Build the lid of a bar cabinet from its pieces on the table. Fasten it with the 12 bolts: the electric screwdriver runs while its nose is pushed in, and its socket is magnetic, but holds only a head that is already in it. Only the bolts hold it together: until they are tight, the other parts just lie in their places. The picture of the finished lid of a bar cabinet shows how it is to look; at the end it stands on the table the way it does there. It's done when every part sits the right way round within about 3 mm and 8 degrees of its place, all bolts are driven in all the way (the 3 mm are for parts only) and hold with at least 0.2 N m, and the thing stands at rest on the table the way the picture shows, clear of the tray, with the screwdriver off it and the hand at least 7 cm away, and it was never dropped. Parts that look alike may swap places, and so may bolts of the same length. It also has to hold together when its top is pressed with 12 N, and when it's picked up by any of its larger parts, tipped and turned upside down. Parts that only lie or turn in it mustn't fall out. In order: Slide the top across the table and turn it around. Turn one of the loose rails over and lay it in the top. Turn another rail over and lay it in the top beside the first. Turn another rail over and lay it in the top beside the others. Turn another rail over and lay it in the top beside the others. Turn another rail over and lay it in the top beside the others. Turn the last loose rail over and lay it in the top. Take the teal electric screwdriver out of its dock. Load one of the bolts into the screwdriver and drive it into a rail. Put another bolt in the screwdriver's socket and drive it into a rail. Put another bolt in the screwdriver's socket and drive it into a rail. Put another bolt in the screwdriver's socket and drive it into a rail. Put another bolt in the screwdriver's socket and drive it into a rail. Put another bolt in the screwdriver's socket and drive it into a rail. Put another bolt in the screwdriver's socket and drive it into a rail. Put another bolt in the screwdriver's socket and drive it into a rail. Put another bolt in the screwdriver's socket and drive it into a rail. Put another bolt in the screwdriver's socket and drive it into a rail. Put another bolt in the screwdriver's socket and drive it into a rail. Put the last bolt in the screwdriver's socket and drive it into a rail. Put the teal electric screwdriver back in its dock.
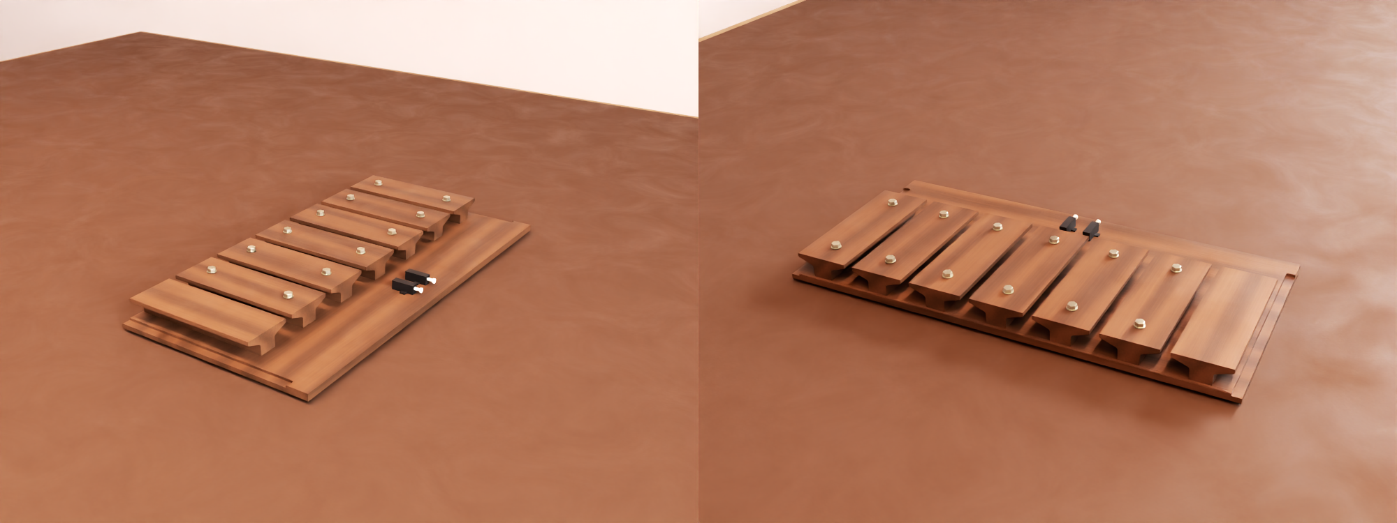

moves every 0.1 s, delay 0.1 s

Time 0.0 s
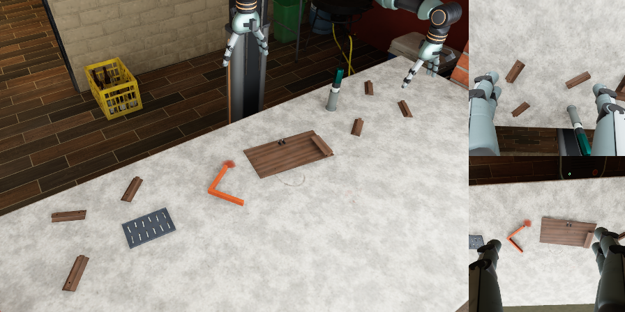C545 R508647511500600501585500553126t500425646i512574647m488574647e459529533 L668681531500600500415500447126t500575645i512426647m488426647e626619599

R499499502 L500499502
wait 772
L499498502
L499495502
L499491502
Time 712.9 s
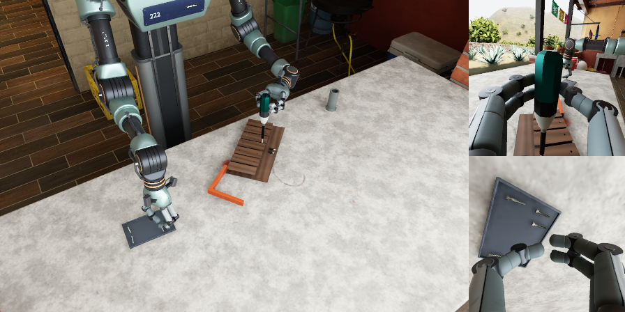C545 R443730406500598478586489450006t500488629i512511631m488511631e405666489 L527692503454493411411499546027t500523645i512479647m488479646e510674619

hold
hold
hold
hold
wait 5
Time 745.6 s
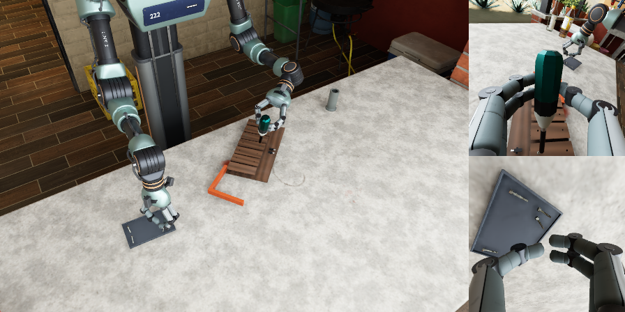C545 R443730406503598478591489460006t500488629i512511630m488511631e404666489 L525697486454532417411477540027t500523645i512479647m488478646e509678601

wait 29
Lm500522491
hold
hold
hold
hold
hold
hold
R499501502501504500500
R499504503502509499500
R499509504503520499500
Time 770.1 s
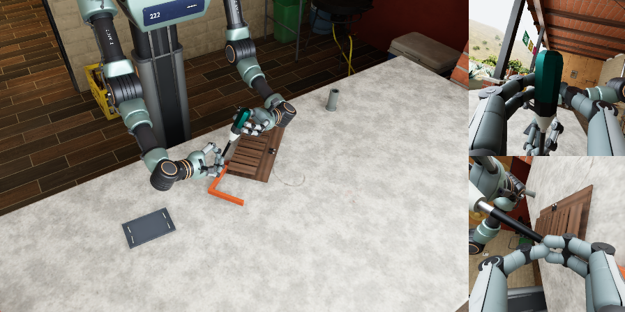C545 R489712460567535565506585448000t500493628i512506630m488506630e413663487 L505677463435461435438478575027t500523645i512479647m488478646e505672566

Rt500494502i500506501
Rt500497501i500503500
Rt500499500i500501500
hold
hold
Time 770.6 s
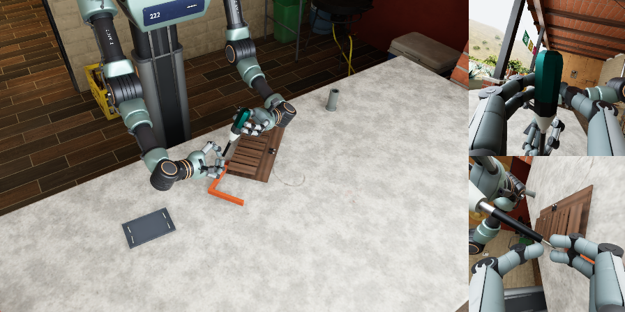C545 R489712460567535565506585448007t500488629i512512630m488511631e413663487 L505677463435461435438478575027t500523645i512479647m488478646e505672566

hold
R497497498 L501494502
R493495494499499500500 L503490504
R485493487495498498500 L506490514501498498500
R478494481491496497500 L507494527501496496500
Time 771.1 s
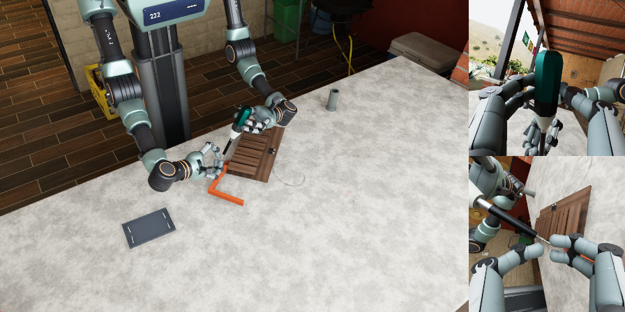C545 R486711457566536565508584446007t500488629i512512630m488511631e412662485 L506674464435462434437478575027t500523645i512479647m488478646e505674569

R470496474482492494500 L506501542502492493500
R467499473473488492500 L505508550503488490500
R464502471466483490500 L505513555505486487500
R465502472464480490500 L505512553505486486500
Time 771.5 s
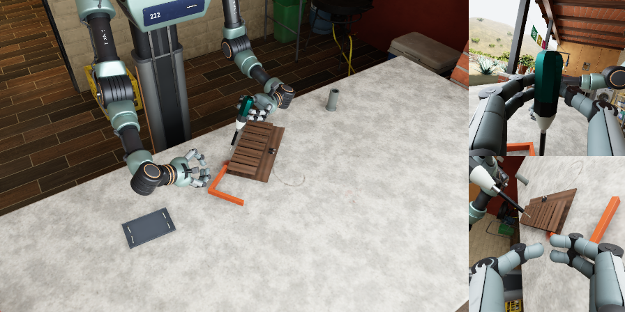C545 R475711447562549561522564427007t500488629i512512630m488511631e408660481 L509677480440472425426483565027t500523645i512479647m488478646e501678586

R465502469463476491500 L504514553505487485500
R467504471464474492500 L502515551505488486500
R469505471465472493500 L501517543504491489500
R470506473467470495500 L500518533502494493500
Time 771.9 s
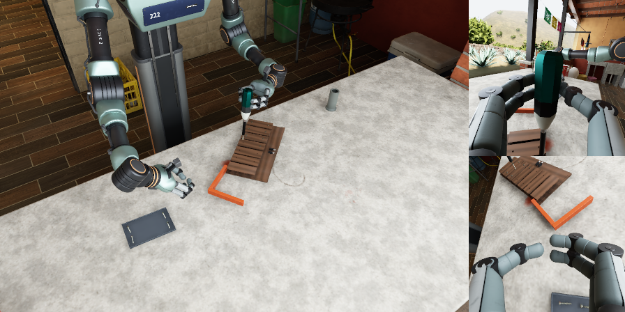C545 R460714434550571550556517419007t500488629i512512630m488511631e402658478 L511684501451491413413495549027t500523645i512479647m488479646e499677616

R471505473469468497500 L500516519501497496500
R470505472470466498500 L500513508
R469505471471464500500 L500507501
R469505472473464502500
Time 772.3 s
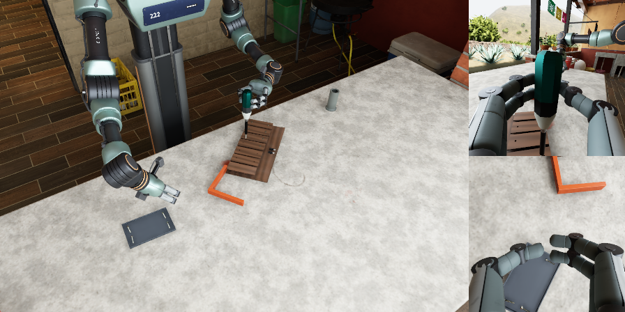C545 R446717420531590532590483460007t500488629i512512630m488511631e399657476 L511691508455494411411499546027t500523645i512479647m488479646e498674626

R469504473476463503500
R467505473477461505500
R466507471480463507500
R465511469483466508500
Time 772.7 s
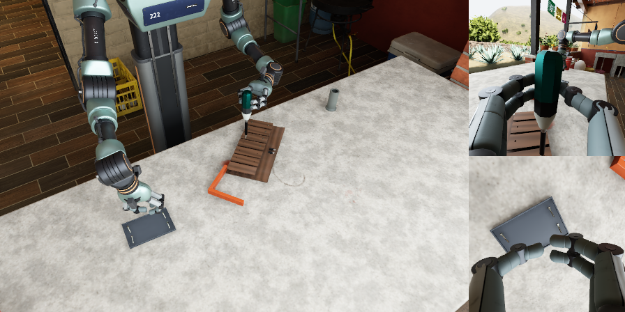C545 R432720408513598513597485517007t500488629i512512630m488511631e397656475 L511691508454494411411499546027t500523645i512479647m488479646e498674626

R469514472488473507500
R476517480492481505500
R486515489495490503500
R493512498
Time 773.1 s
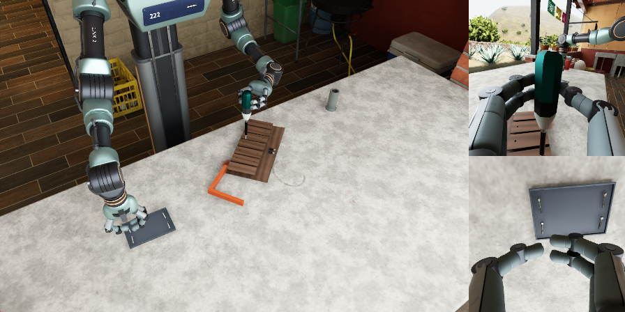C545 R422726398504600504589495545007t500488629i512512630m488511631e397653472 L511691508454494411411499546027t500523645i512479647m488479646e498674626

R498506502
hold
hold
hold
hold
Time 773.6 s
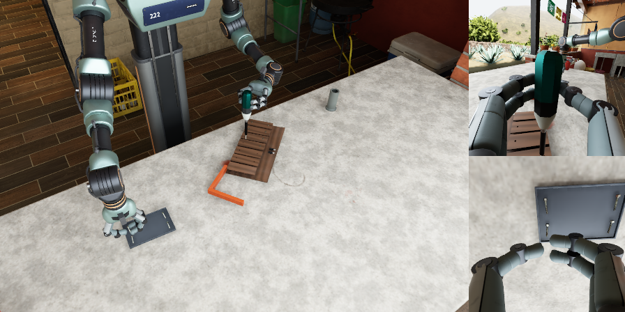C545 R421729398503600502589496546007t500488629i512512630m488511631e397653472 L511691508454494411411499546027t500523645i512479647m488479646e498674626

hold
hold
hold
hold
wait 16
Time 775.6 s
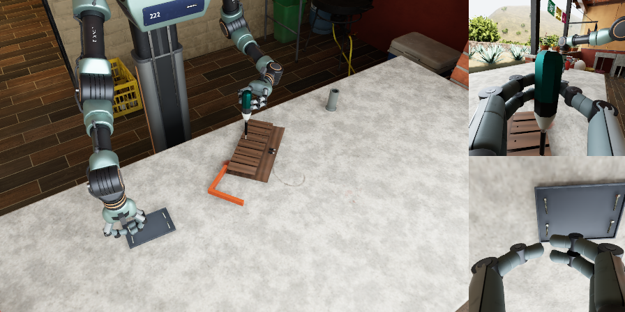C545 R421729398503600502589496546007t500488629i512512630m488511631e397653472 L511691508454494411411499546027t500523645i512479647m488479646e498674626

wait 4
L498499500
L497500499
L496501498
L495501498
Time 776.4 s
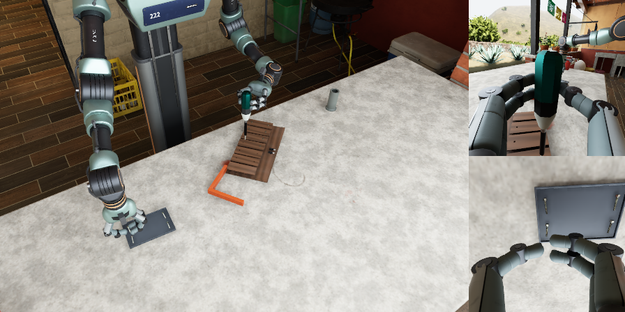C545 R421729398503600502589496546007t500488629i512512630m488511631e397653472 L510692507454494411411499546027t500523645i512479647m488479646e497674625

L495501498
L495501498
L496502499
L497502500
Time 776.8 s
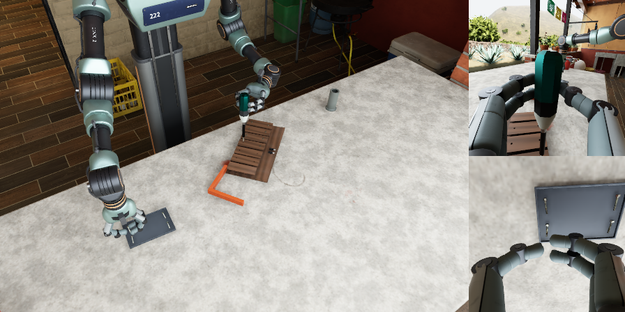C545 R421729398503600502589496546007t500488629i512512630m488511631e397653472 L508693506454494411411499546027t500523645i512479647m488479646e495675623

L498502501
L499503501
L500504502
L501505502
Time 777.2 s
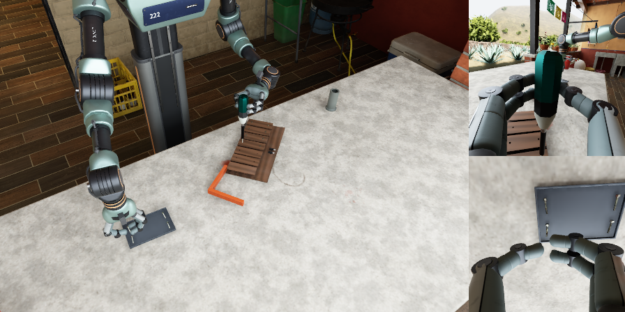C545 R421729398503600502589496546007t500488629i512512630m488511631e397653472 L508694506454494411411499546027t500523645i512479647m488479646e494675623

L500498501
hold
L500499501
hold
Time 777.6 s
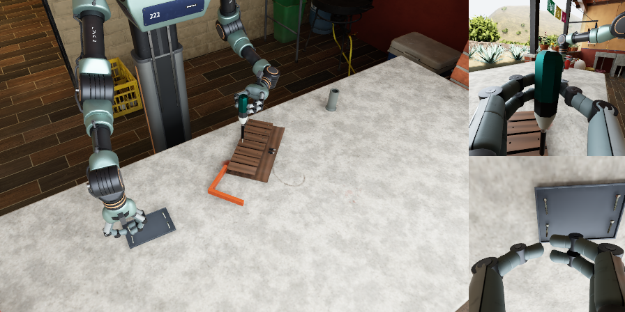C545 R421729398503600502589496546007t500488629i512512630m488511631e397653472 L508694506454494411411499546027t500523645i512479647m488479646e494675623

hold
hold
hold
hold
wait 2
